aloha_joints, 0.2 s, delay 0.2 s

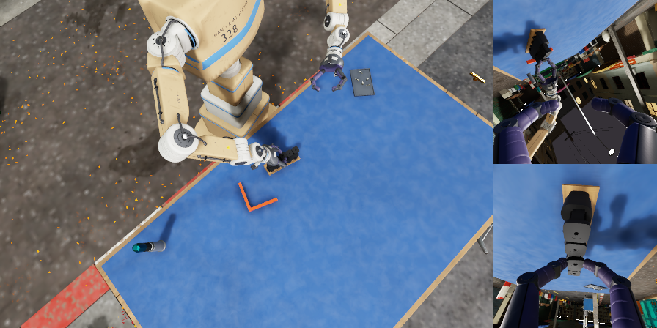R joints 90 52 -126 97 -19 3 -19, 456 -259 95, 33 47 -82, -87 49 -7, 22, tips 0 -19 146, 0 20 146. L joints 69 34 -110 84 22 22 -46, 475 18 224, 28 -95 -10, 87 21 45, 45, tips 0 32 130, 0 -30 131. Torso joints 533. Base. Camera 551 -592 1136, -19 21 -96, 84 54 -5
[1.200, 0.596, -1.924, 1.473, 0.380, 0.381, -0.798, 0.36, 0.000, 0.032, 0.130, 0.000, -0.030, 0.131, 1.569, 0.909, -2.196, 1.688, -0.333, 0.054, -0.330, 0.17, 0.000, -0.019, 0.146, 0.000, 0.020, 0.146, 0.533, 0.000, 0.000, 0.000]

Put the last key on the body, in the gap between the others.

[1.200, 0.596, -1.925, 1.474, 0.380, 0.380, -0.799, 0.36, 0.000, 0.032, 0.130, 0.000, -0.030, 0.131, 1.644, 0.795, -2.202, 1.678, -0.517, 0.011, -0.235, 0.06, 0.000, -0.007, 0.142, 0.000, 0.003, 0.139, 0.533, 0.000, 0.000, 0.001]
